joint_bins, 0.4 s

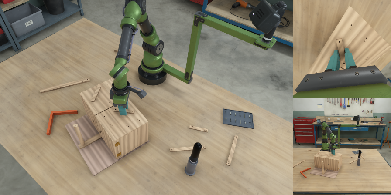R joints 2 21 29 95 -33 79 66, 393 151 942, 0 0 -100, 86 52 0, 21. Camera 813 622 1745, -50 -41 -76, -63 77 0

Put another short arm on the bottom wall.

131 122 128 126 129 137 120 58
